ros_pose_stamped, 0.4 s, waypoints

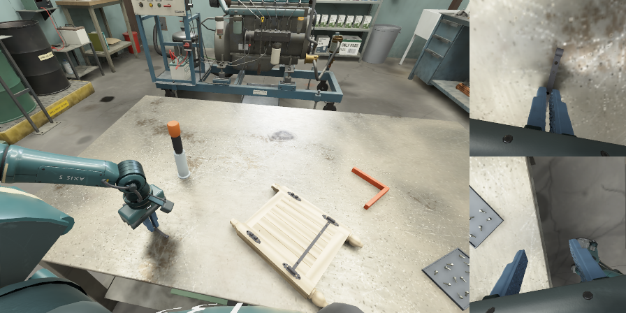R 349 -350 106, 4 -13 -99, -95 -31 0, 60. L 318 403 15, 0 0 -100, -99 15 0, 7. Base. Head 25 41. Camera 106 36 587, 68 32 -66, 42 -91 0
right_pose: {position: {x: 0.3495, y: -0.3502, z: 0.1064}, orientation: {x: 0.809, y: -0.584, z: 0.057, w: 0.041}}
right_gripper: {position: 0.0602}
left_pose: {position: {x: 0.3177, y: 0.4032, z: 0.0148}, orientation: {x: 0.650, y: -0.760, z: 0.000, w: 0.000}}
left_gripper: {position: 0.0068}
base: {forward: 0.0000, left: 0.0000, turn_left: 0.000}
head: {pan: 0.437, tilt: 0.716}

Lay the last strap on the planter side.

right_pose: {position: {x: 0.3494, y: -0.3502, z: 0.1065}, orientation: {x: 0.809, y: -0.584, z: 0.057, w: 0.041}}
left_pose: {position: {x: 0.3318, y: 0.3796, z: 0.1207}, orientation: {x: 0.660, y: -0.751, z: 0.000, w: 0.003}}
left_gripper: {position: 0.0005}
base: {forward: 0.0001, left: 0.0000, turn_left: 0.000}
